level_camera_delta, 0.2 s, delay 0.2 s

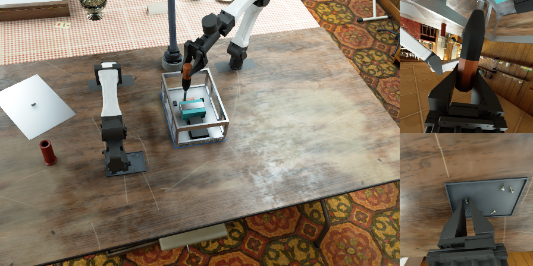R -206 1295 880, 0 100 0, 94 0 35, 13. L 47 1098 1183, -58 33 -75, 79 0 -61, 34. Camera 2071, 7 78 63, 100 -9 0

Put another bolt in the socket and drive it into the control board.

R500500500500500500500 L500502500500500501490
